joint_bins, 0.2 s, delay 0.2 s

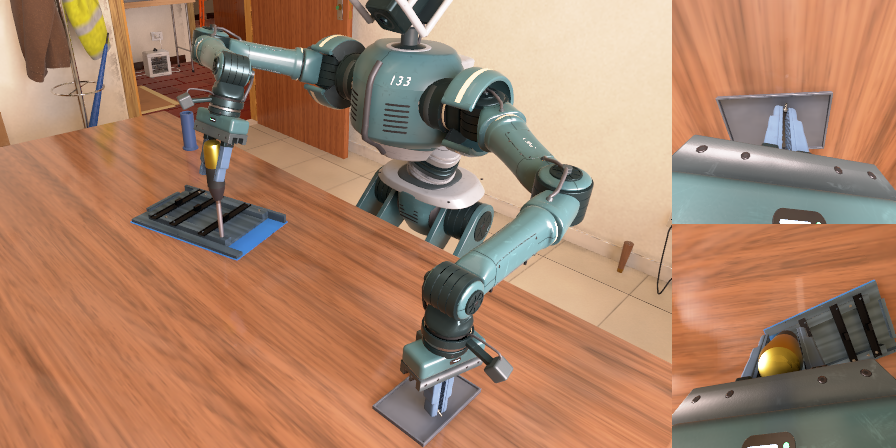R joints 105 34 -92 104 -95 85 -115, 499 -102 179, 34 3 -94, 10 -100 1, 37. L joints 79 60 -85 62 -93 84 77, 515 503 18, 0 0 -100, 97 -25 0, 6. Torso joints 273. Base. Camera 1020 807 647, -60 -63 -50, -73 69 2

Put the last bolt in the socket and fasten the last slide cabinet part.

128 128 128 128 128 128 128 0 127 127 128 131 127 127 132 15 128 128 128 128
